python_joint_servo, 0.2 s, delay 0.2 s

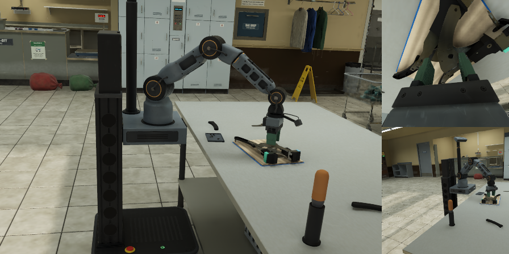R joints 31 45 83 0 52 5, 518 -280 67, 1 -2 -100, -59 -81 1, 55. Torso joints 430. Base. Camera -130 -1702 567, 19 94 -29, 98 -18 5
arm.servo_j([0.544, 0.780, 1.446, -0.006, 0.902, 0.092])
arm.gripper.move(0.055)
torso.move(0.430)
base.move(0.000, 0.000, 0.000)

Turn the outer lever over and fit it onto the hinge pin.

arm.servo_j([0.405, 0.703, 1.518, -0.111, 0.839, -0.123])
arm.gripper.move(0.037)
